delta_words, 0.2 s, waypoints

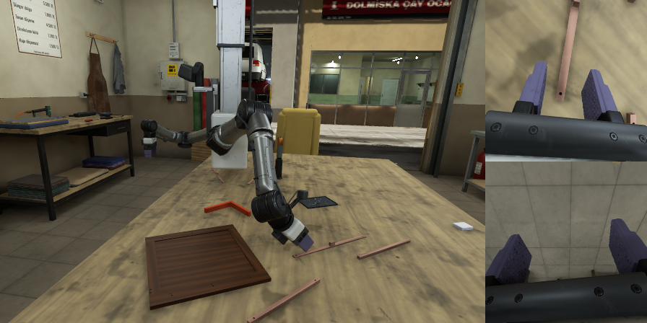R -555 393 1667, 0 100 0, 2 0 -100, 94. L 181 423 733, 60 73 32, 46 0 -89, 44. Base. Camera 1235, 1 25 97, 100 -2 0

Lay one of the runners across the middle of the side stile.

R right 0 L up 12 tipaway 0 open 2 B500500500
